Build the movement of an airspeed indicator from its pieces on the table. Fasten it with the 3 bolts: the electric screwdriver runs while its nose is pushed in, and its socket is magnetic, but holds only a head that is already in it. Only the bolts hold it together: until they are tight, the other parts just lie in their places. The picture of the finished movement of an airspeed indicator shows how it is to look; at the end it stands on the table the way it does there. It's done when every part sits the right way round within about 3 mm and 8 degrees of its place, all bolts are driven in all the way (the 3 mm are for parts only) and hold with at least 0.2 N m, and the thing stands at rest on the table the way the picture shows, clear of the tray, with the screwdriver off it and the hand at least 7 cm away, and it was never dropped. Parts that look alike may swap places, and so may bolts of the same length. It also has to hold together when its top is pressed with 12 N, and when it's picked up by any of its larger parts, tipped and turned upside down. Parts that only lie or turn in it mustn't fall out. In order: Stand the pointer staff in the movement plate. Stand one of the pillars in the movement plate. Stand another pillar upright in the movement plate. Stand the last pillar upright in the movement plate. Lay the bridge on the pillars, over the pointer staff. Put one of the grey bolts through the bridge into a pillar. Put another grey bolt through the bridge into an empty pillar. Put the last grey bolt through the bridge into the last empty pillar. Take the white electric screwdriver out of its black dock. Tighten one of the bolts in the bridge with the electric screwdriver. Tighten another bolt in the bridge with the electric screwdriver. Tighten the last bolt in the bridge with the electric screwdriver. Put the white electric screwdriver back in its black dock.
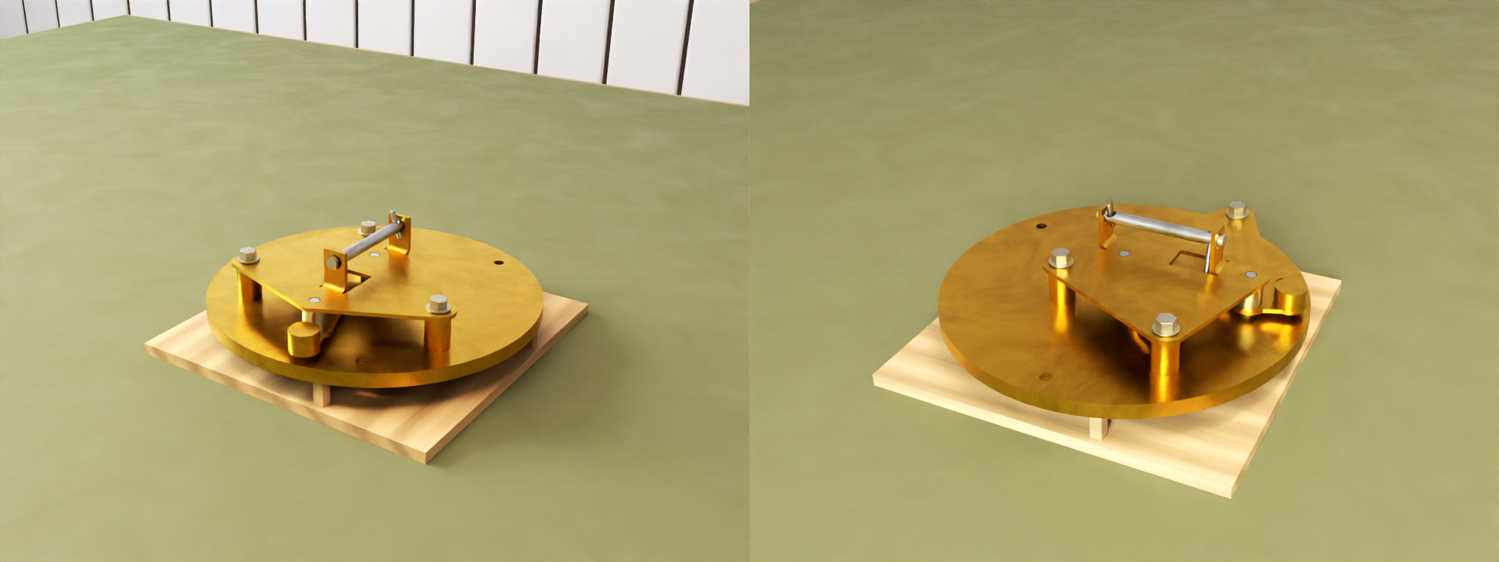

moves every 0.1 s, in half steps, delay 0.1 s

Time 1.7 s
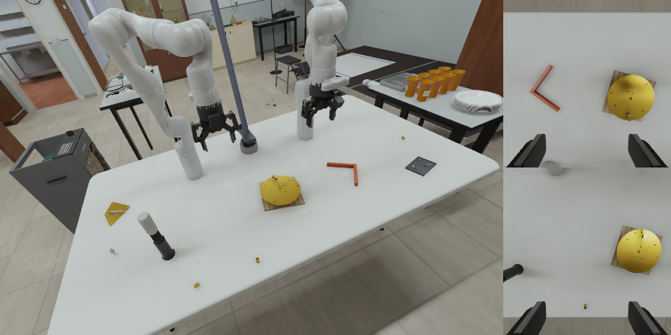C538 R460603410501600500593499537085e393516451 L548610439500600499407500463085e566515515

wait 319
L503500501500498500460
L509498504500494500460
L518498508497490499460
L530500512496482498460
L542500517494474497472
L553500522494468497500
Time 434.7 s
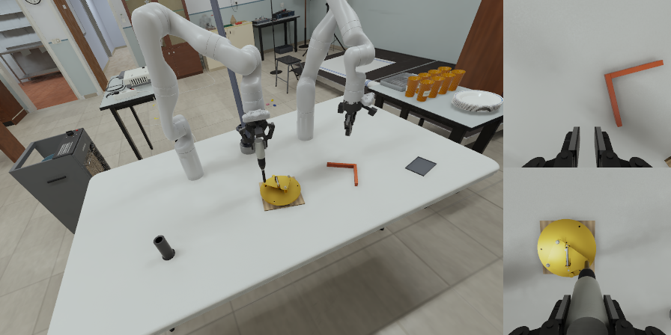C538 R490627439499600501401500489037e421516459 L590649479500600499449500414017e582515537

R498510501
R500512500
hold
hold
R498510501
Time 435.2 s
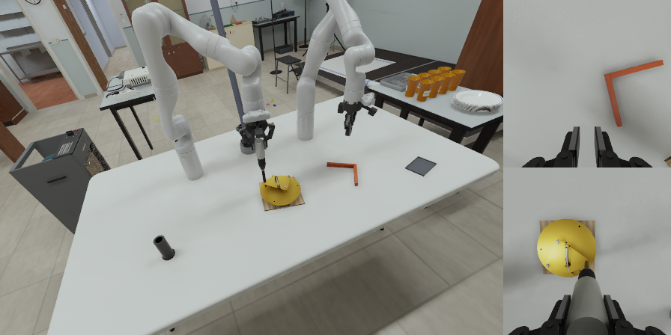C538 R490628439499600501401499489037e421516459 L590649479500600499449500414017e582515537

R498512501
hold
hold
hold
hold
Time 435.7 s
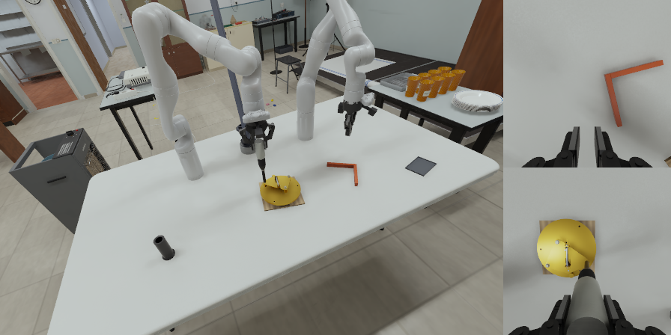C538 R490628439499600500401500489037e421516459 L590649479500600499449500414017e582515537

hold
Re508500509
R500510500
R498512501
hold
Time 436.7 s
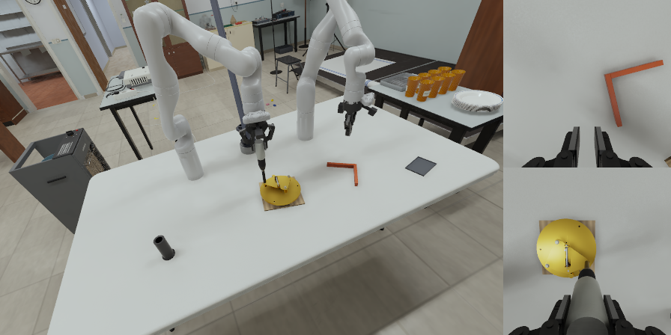C538 R490629439499600501401500489037e422516460 L590649479500600499449500414017e582515537

R497514499
hold
hold
R498514501
R498514501
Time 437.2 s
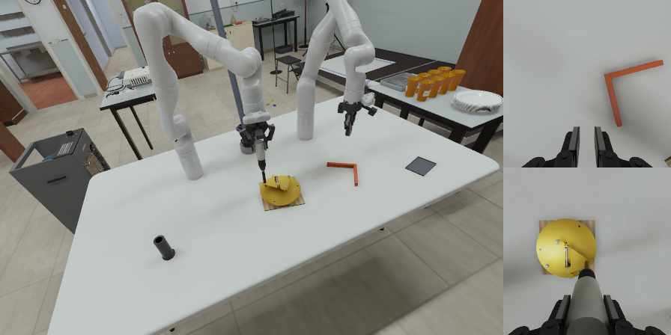C538 R490629439499600501401500489037e422516460 L590649479500600499449500414017e582515537

hold
hold
hold
hold
Re506500503
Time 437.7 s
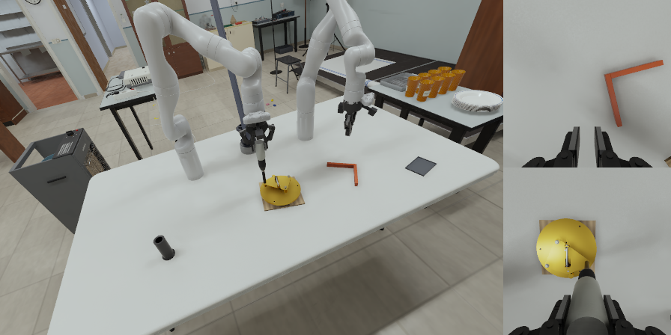C538 R490629439500600500401500488037e422516460 L590649479500600499449500414017e582515537

hold
hold
hold
hold
hold
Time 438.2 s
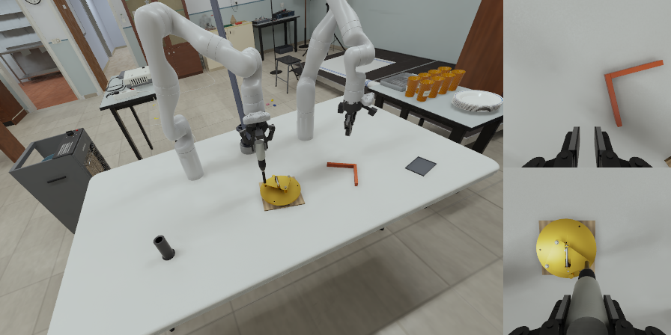C538 R490629439499600500401500489037e423516461 L590649479500600499449500414017e582515537

hold
hold
hold
hold
hold
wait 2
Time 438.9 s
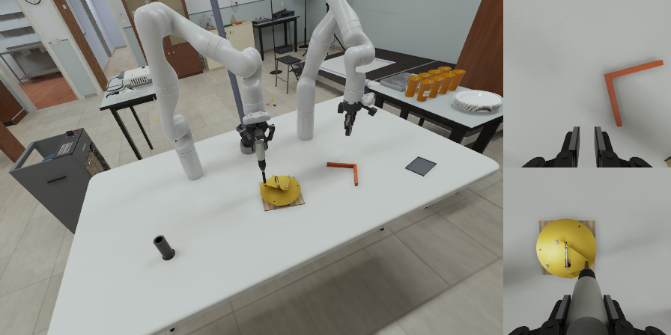C538 R490629439499600500401500489037e423516461 L590649479500600499449500414017e582515537

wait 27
R498510501
R498506501
R498498501
R498490501
R498480501
R500466500
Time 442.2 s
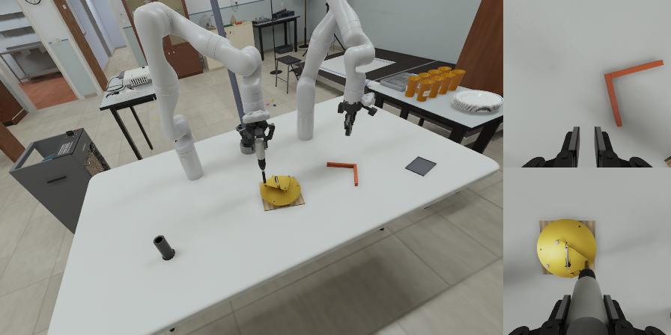C538 R490628439500600500401500489037e422515461 L590649479500600499449500414017e582515537

R511452503
R524454505
R542464508
R558476508501498502500
R576488511
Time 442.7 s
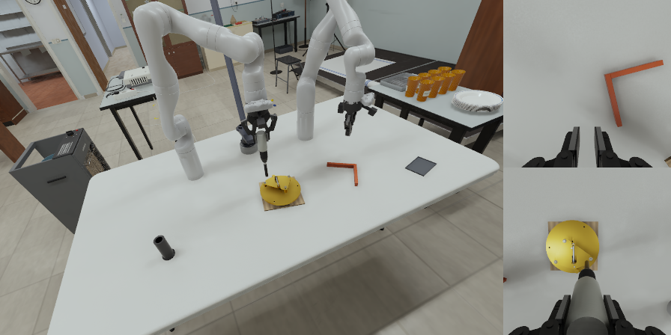C538 R494619440500600500401500490037e422515462 L590649479500600499449500414017e582515537

R586498512
R580508513
R568514513
R545516509
R526518505499498498500
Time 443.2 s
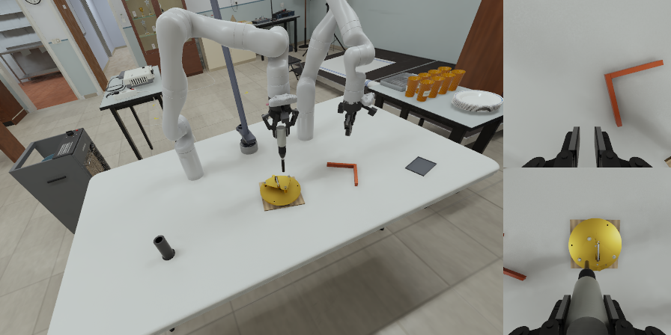C538 R514619444499600501401499488037e439522457 L590649479501600499449500414017e582515537

R510514501
R503510501500500500500
hold
hold
R500498500
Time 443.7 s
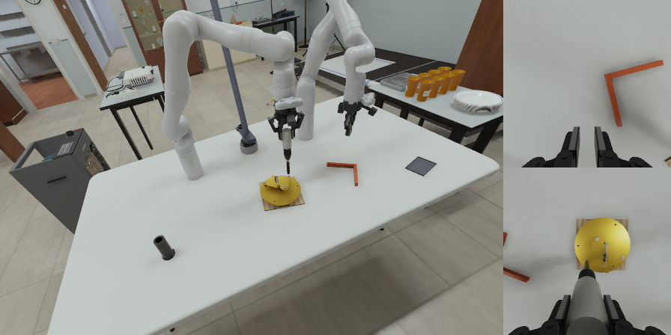C538 R517623444499600501401499488037e443523456 L590649479500600499449500414017e582515537

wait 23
R500502500
R502506499
R502508499
R502506499
R500504500
R500504500
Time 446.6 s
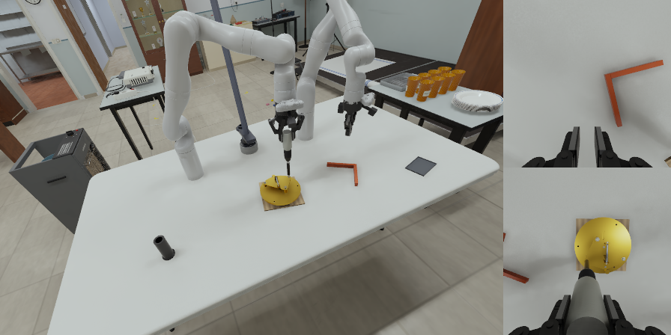C538 R517625444499600501401499488037e443524456 L590649479500600499449500414017e582515537

R500506500
R502506499
R500506500
R500508500
R500510500
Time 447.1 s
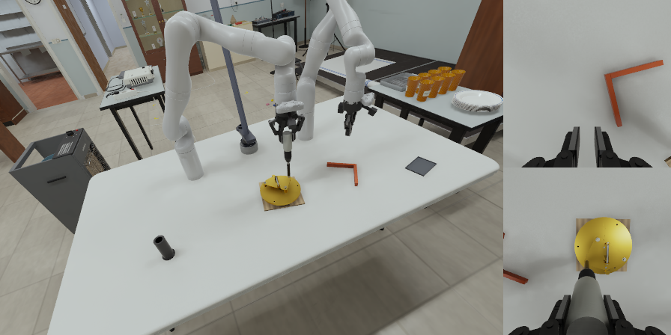C538 R518626444499600501401499488037e444524456 L590649479500600499449500414017e582515537

R500508500
R500510500
R498510501
hold
R498510501
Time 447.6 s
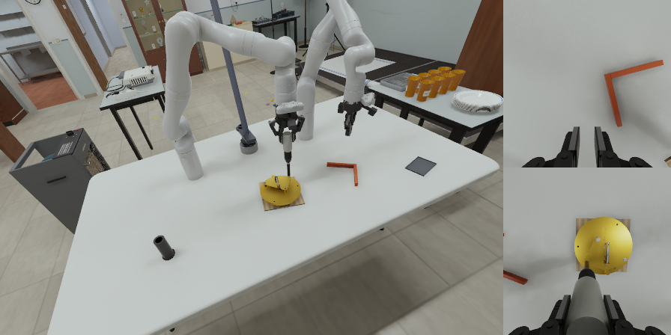C538 R518626444499600501401499488037e444524456 L590649479500600499449500414017e582515537

R500510500
R500506500
hold
hold
hold
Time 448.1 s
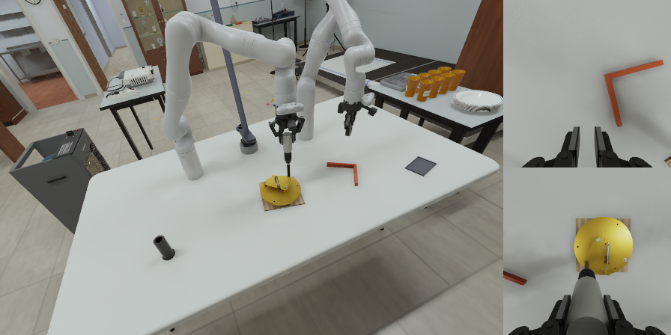C538 R518627444499600501401499488037e444524455 L590649479500600499449500414017e582515537

hold
hold
R500508500
R500510500
R500512500
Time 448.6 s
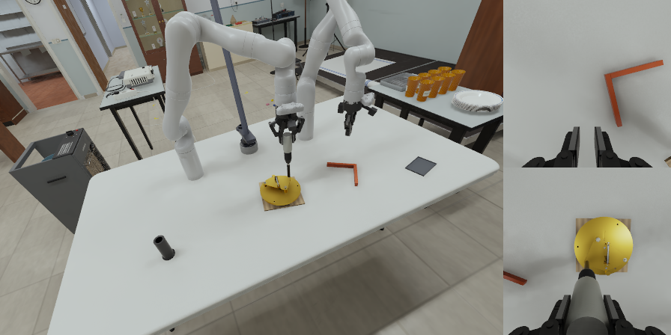C538 R518627444499600501401499488037e444524455 L590649479500600499449500414017e582515537

hold
R498512501
R498512501
R498512501
R500512500
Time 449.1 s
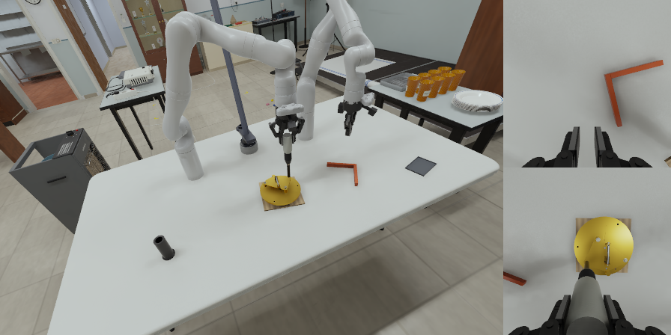C538 R517628444499600500401499488037e444524455 L590649479500600499449500414017e582515537

R500514500
hold
hold
R498514501
hold
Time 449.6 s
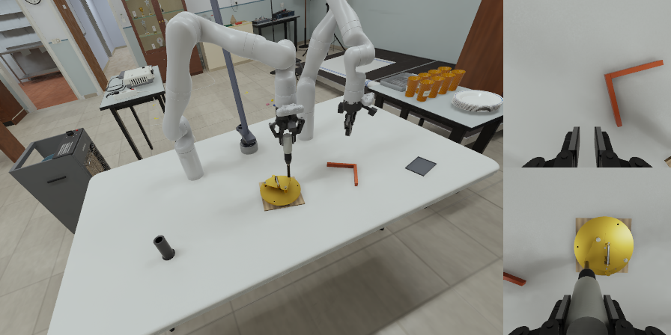C538 R518628444499600501401499488037e445524455 L590649479500600499449500414017e582515537

R500514500
R500514500
hold
R498514501
hold
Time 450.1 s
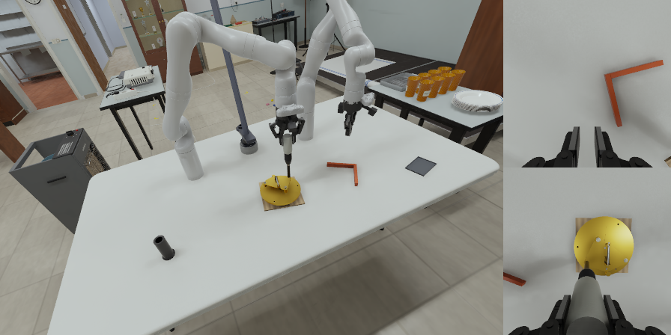C538 R518629444499600500401499488037e445525455 L590649479500600499449500414017e582515537

hold
R500514500
R500516500
hold
hold
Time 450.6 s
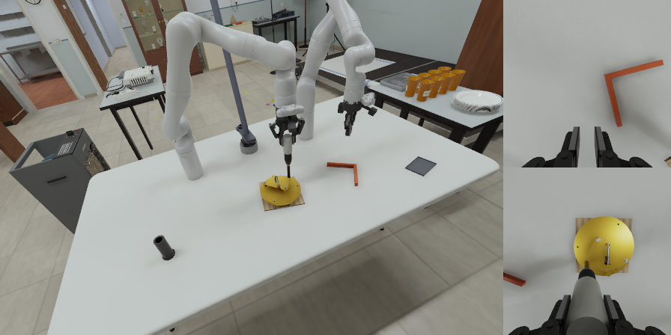C538 R518629444499600500401499488037e445525455 L590649479500600499449500414017e582515537

hold
R497516499
hold
hold
hold
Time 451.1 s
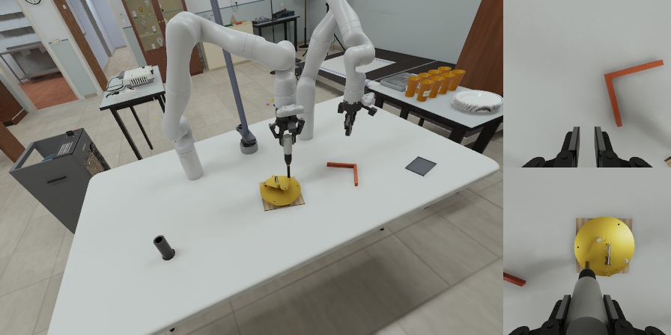C538 R518629444499600500401499488037e444524455 L590649479500600499449500414017e582515537

hold
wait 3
Re514498536
hold
hold
hold
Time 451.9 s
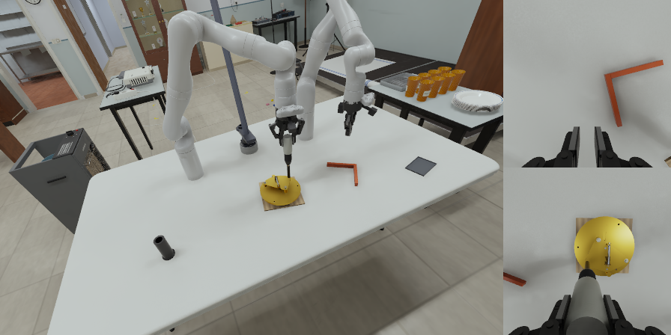C538 R518629444499600501401499488037e445524459 L590649479500600499449500414017e582515537

hold
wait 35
R498514501
R500508500
R500500500
R500488500
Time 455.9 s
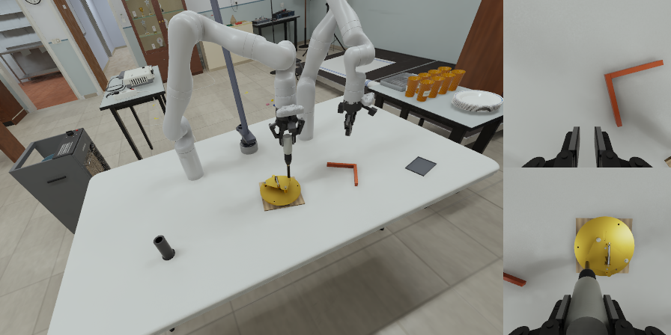C538 R518629444499600500401499488037e446524460 L590649479500600499449500414017e582515537

R498476501
R499464498
R496448489
R489458474
R481468456
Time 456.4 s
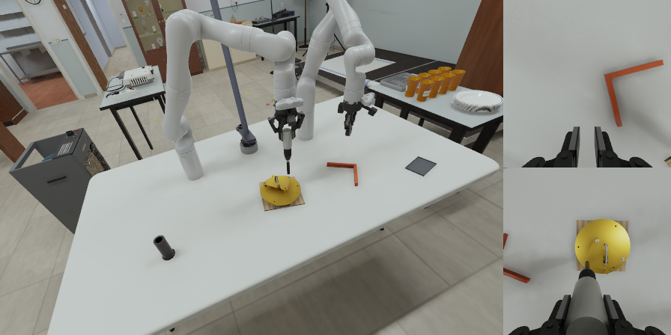C538 R517622442499600500401499488037e444523461 L590649479500600499449500414017e582515537

R478478443499500498500
R477494441
R481506448
R486516464
R492520479
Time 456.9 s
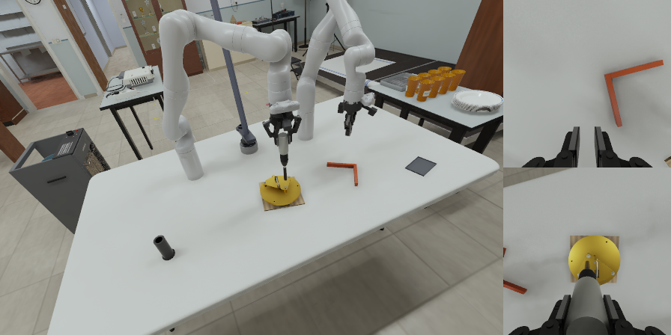C538 R512619429500600500401500488037e440522457 L590649479500600499449500414017e582515537

R498516492
R501510497
hold
hold
hold
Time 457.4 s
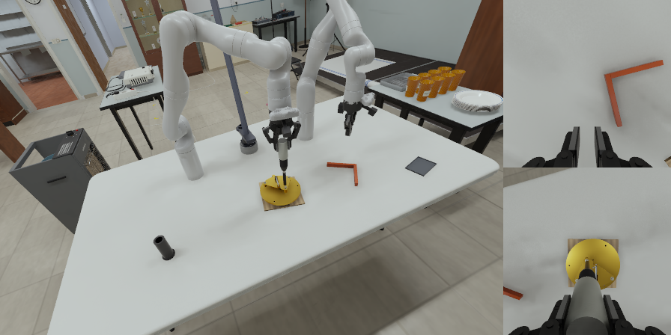C538 R511623427500600500401500488037e441523455 L590649479500600499449500414017e582515537

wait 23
R502502499
R502506499
R501512497
R501512497
R501512497
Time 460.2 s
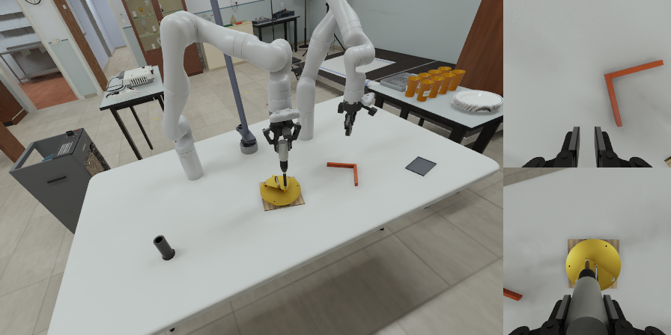C538 R512625427500600500401500488037e441523455 L590649479500600499449500414017e582515537

R500510500
R500508500
R500510500
R500506500
R500508500
